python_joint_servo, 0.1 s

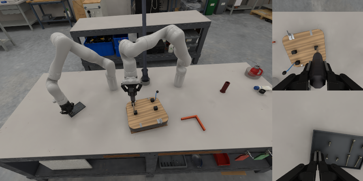R joints -43 42 7 104 -8 34 -67, 366 -668 28, 0 0 -100, -84 54 0, 2. L joints 42 42 -19 47 13 93 -56, 444 -117 312, 1 0 -100, 0 -100 0, 30. Camera 1043 -77 929, -71 -2 -71, 2 100 -5
right.servo_j([-0.756, 0.734, 0.121, 1.824, -0.147, 0.591, -1.173])
right.gripper.move(0.002)
left.servo_j([0.735, 0.725, -0.333, 0.818, 0.224, 1.616, -0.974])
left.gripper.move(0.030)

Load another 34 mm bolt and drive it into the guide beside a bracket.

right.servo_j([-0.757, 0.738, 0.120, 1.825, -0.148, 0.587, -1.172])
right.gripper.move(0.000)
left.servo_j([0.735, 0.725, -0.332, 0.826, 0.224, 1.607, -0.975])
left.gripper.move(0.020)
